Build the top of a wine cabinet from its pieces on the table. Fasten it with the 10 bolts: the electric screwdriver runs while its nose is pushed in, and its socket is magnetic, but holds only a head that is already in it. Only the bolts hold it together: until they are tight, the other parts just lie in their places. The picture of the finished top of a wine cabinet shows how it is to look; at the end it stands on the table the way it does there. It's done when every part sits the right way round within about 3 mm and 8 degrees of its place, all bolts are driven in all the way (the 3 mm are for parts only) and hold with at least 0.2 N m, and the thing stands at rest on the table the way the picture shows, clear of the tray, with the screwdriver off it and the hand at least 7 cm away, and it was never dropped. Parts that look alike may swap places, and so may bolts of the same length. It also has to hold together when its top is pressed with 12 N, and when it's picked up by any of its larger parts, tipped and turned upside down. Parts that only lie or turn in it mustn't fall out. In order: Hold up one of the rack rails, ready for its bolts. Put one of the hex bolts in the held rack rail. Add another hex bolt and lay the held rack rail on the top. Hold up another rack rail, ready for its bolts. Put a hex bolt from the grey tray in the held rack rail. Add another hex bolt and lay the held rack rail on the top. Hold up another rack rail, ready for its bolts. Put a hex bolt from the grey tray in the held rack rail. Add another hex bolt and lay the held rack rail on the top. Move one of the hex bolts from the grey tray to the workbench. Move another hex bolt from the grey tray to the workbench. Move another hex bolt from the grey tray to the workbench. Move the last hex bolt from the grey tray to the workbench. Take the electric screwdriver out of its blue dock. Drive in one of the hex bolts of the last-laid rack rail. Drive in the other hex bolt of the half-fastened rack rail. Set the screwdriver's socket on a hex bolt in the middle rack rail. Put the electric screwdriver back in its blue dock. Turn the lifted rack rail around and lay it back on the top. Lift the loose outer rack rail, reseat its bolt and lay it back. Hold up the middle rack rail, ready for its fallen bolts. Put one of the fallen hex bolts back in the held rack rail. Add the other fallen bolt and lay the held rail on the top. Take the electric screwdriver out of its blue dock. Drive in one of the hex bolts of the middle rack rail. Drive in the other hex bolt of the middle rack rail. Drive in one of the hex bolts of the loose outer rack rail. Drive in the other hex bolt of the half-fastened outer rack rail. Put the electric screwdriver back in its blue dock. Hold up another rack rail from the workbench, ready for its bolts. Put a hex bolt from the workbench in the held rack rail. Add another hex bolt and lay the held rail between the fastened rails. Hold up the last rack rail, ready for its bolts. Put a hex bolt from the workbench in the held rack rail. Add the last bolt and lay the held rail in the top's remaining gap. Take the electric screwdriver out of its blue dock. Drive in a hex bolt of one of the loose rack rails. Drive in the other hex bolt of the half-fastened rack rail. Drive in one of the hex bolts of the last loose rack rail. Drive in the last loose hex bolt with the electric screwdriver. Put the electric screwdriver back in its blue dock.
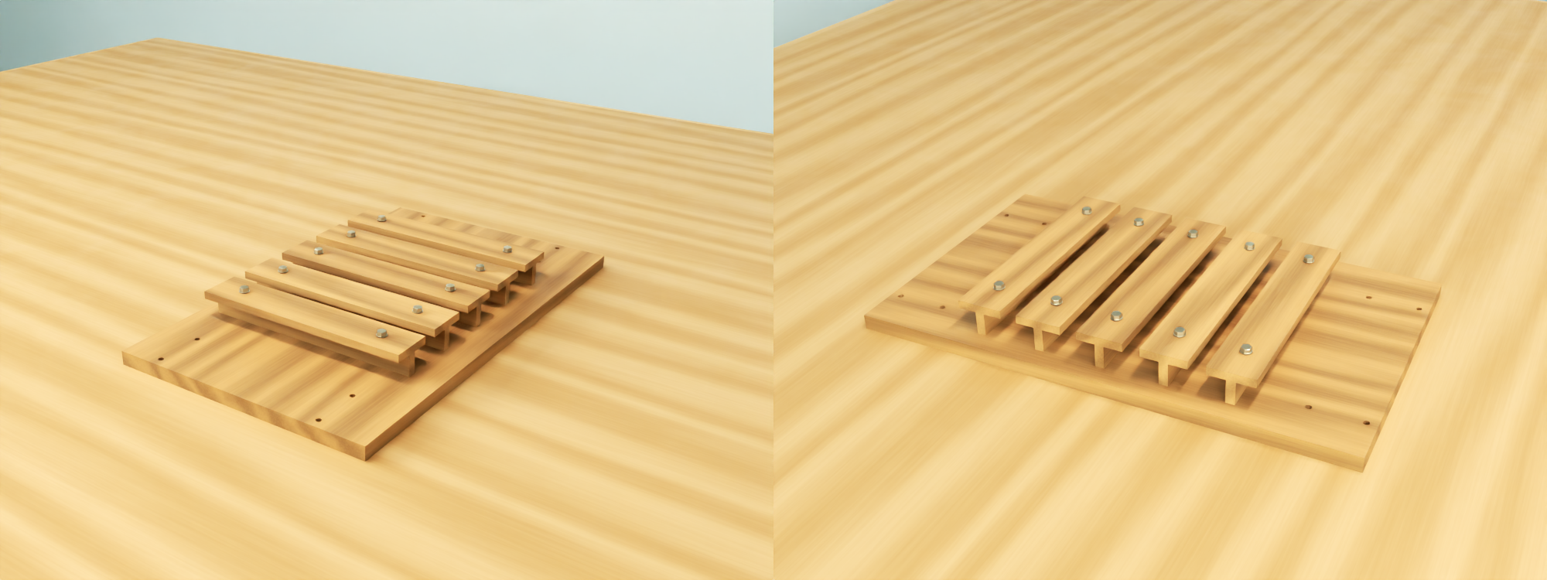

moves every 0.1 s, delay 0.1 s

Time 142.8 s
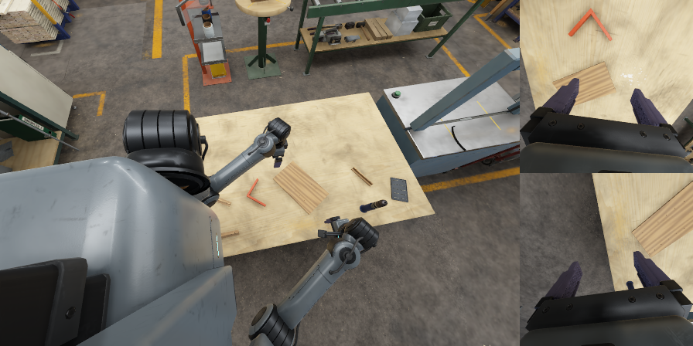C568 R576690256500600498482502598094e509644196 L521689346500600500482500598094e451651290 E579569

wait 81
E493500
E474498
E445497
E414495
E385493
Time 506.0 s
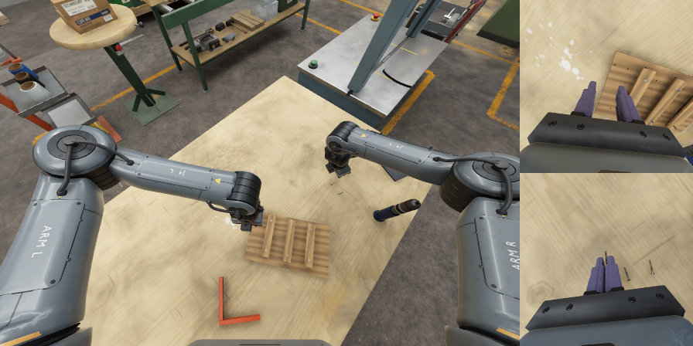C564 R583675332541590516531502405006e595573277 L488665276501600499599499489038e422566288 E500564

R485513500
R494514500
R499512501
R500508500
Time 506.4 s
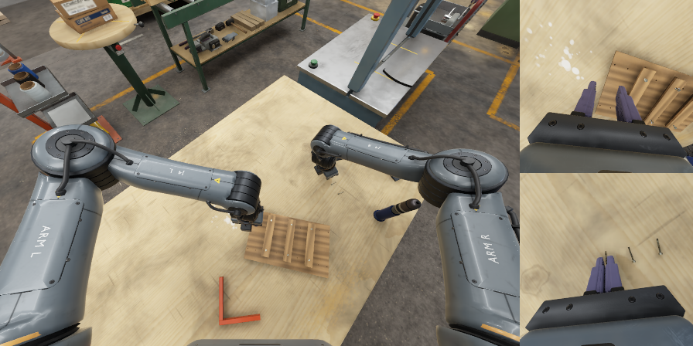C564 R577680332541590515531502405006e591577278 L488665276501600499599499489038e422566288 E500564

R500504500
hold
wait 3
R501501500500500500514
R501501500500500500508
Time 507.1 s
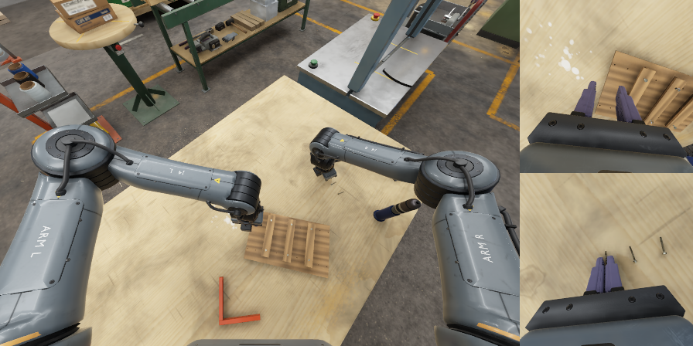C564 R577682332541590515531502405006e590577279 L488665276501600499599499489038e422566288 E500564

hold
hold
hold
hold
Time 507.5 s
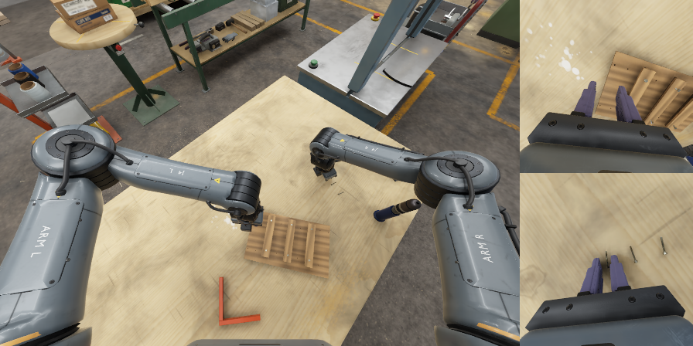C564 R577682332541590515531502405014e591577278 L488665276501600499599499489038e422566287 E500564

hold
R500500501
R501498501
R502492501
R505485501
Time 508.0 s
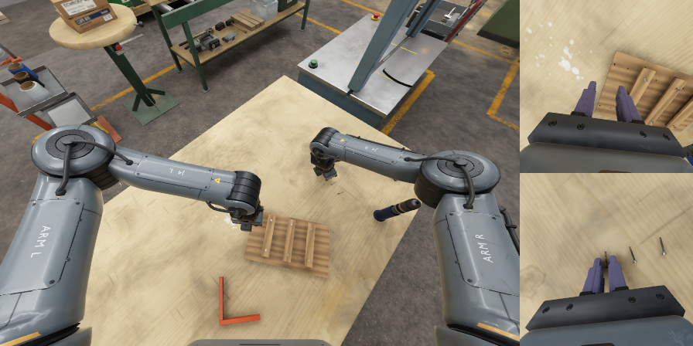C564 R577681332541590515531502405014e591577278 L488665276501600499599499489038e422566288 E500564

R515483503e511486497
R524485504500499500500
R535490506500499499500
R543496508500499499500
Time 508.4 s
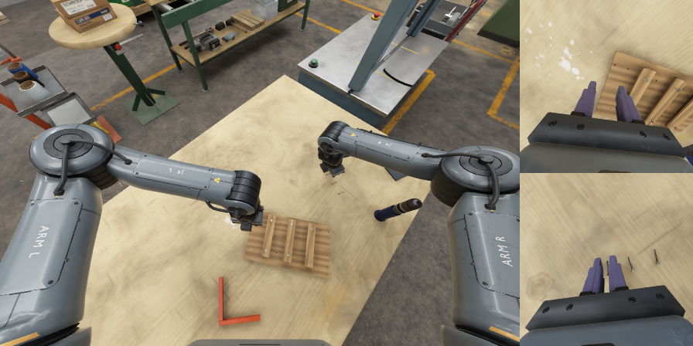C564 R587674337541590517534502406014e601571279 L491664278501600499600499491038e425566288 E500564

R547499508501499499500
R548499508501498499500
R548499509500498499500
R548500510501499499500e513497491
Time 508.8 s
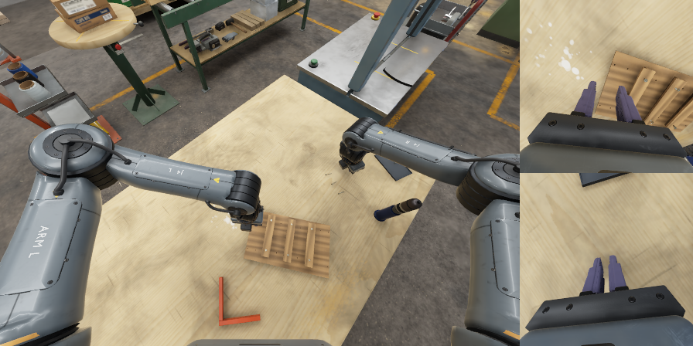C564 R608674341542589518536502407014e610571274 L491665278501600499600499491038e425566288 E500564

R548500509501498499500
R548499509501498499500
R547500508501499499500
R547499509501499498500e508508494
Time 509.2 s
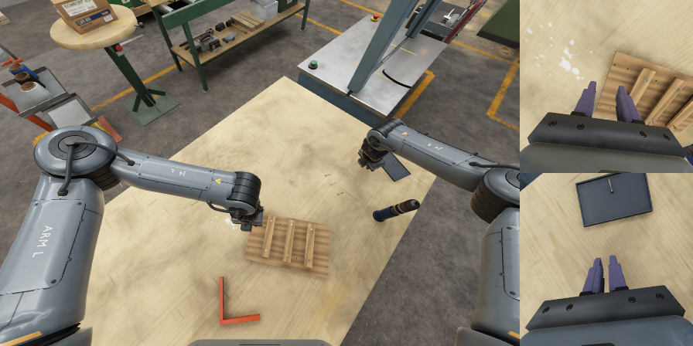C564 R627675340543589518536502407014e611572267 L488666276501600499599499489038e422567288 E500564

R547499509500498498500
R548498508500498499500
R546498508501499499500
R541500508501499499500
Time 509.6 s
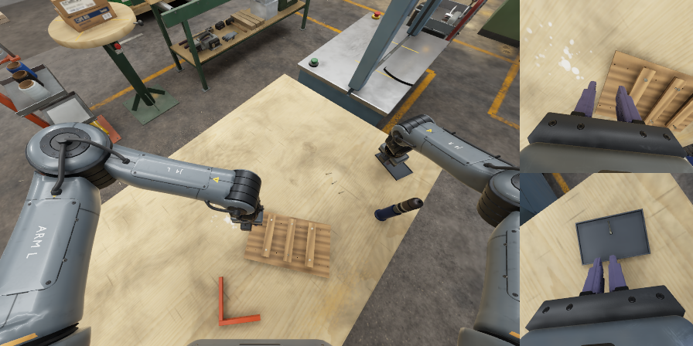C564 R650672349544588520540501408014e615574270 L491663278501600499600499491038e425565288 E500564

R531500506501499499500
R520500504
R510501502
hold
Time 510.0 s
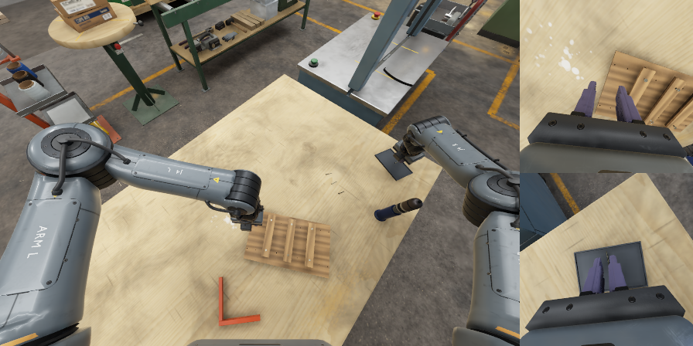C564 R663672351544587521541502409014e612579272 L491664278501600499600499491038e425565288 E500564

hold
R500500500
hold
R500500500500499500500
hold
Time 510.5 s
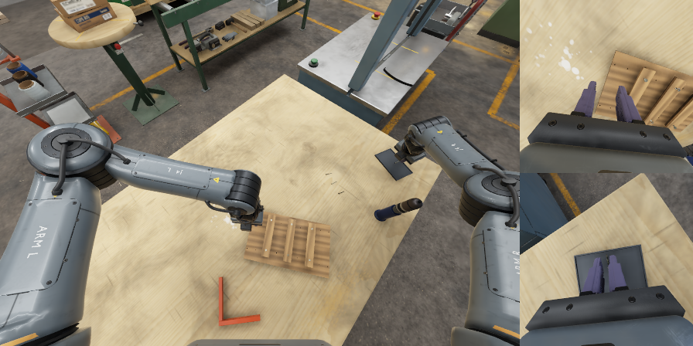C564 R663672351544587522541502409014e612579272 L491664278501600499600499491038e425565288 E500564

hold
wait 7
R500503500
R500507500500499500500
R499512500500498500500
